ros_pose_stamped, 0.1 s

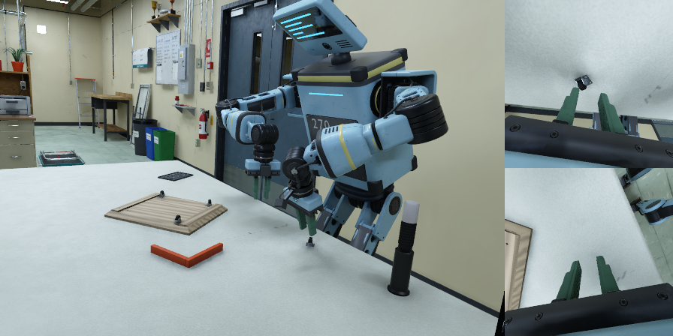R 397 -5 77, -1 0 -100, -94 34 1, 26. L 405 247 51, -35 -7 -93, -2 -100 9, 32. Base. Camera 1091 976 419, -54 -82 -20, -84 54 6
right_pose: {position: {x: 0.3971, y: -0.0047, z: 0.0771}, orientation: {x: 0.575, y: -0.818, z: -0.002, w: 0.004}}
right_gripper: {position: 0.0261}
left_pose: {position: {x: 0.4054, y: 0.2469, z: 0.0512}, orientation: {x: 0.983, y: -0.018, z: -0.179, w: 0.041}}
left_gripper: {position: 0.0320}
base: {forward: 0.0000, left: 0.0000, turn_left: 0.000}

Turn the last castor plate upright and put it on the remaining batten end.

right_pose: {position: {x: 0.3969, y: -0.0049, z: 0.0763}, orientation: {x: 0.575, y: -0.818, z: -0.001, w: 0.005}}
left_pose: {position: {x: 0.4036, y: 0.2507, z: 0.0516}, orientation: {x: 0.985, y: 0.129, z: -0.105, w: 0.041}}
